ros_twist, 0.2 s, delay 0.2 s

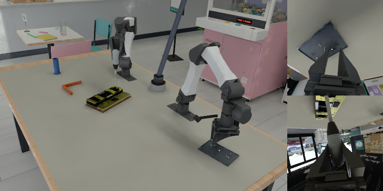R 247 -107 222, 61 62 -50, -72 70 -1, 37. L 163 601 39, 0 0 -100, -63 -78 0, 29. Camera 965 1171 723, -52 -72 -45, -82 58 3

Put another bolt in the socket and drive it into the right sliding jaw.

right_twist: {linear: {x: 0.005, y: 0.006, z: -0.018}, angular: {x: -0.05, y: 0.05, z: 0.00}}
right_gripper: {position: 0.027}
left_twist: {linear: {x: -0.002, y: -0.014, z: -0.044}, angular: {x: -0.04, y: 0.01, z: 0.03}}
left_gripper: {position: 0.029}
